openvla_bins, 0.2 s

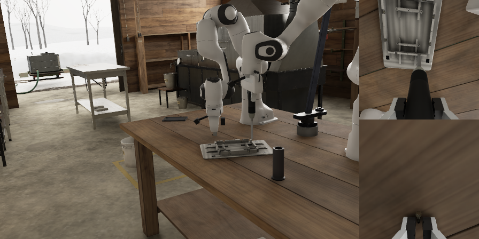R 185 70 1788, 6 97 25, 14 -25 96, 9. L 321 -97 1538, 4 97 23, -12 -23 97, 32. Camera 523, -6 -97 -24

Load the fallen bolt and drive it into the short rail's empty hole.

128 128 128 128 128 128 30 128 131 129 128 128 128 1
